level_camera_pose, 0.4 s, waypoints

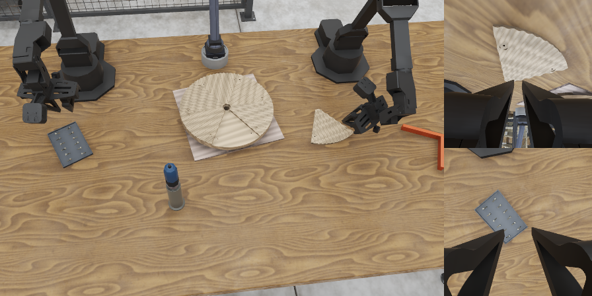R -421 809 647, 7 99 11, 100 -6 -3, 34. L 409 911 706, -46 78 43, -70 -2 -71, 10. Camera 1744, 2 84 55, 100 -2 0
R395702412507599511600494497034 L602728427454578543430498429010

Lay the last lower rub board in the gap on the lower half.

R386706408501600509600499500034 L609734431454577543430498429010
